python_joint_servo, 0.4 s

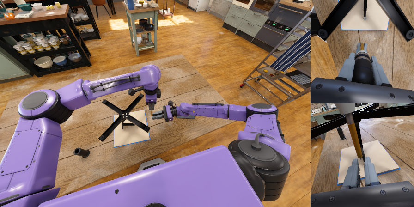R joints 52 63 86 106 1 -35 67, 428 -94 126, 17 95 -28, 98 -18 -1, 15. L joints 95 6 88 89 -51 -108 15, 429 -83 268, 0 1 -100, 97 -23 0, 34. Torso joints 805. Base. Camera 119 -19 749, 54 -15 -83, -27 -96 0
right.servo_j([0.914, 1.108, 1.509, 1.843, 0.011, -0.608, 1.162])
right.gripper.move(0.015)
left.servo_j([1.654, 0.096, 1.532, 1.556, -0.892, -1.879, 0.254])
left.gripper.move(0.034)
torso.move(0.805)
base.move(0.000, 0.000, 0.000)

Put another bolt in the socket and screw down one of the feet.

right.servo_j([0.911, 1.109, 1.511, 1.844, 0.010, -0.606, 1.152])
right.gripper.move(0.013)
left.servo_j([1.656, 0.099, 1.534, 1.557, -0.889, -1.879, 0.254])
left.gripper.move(0.000)
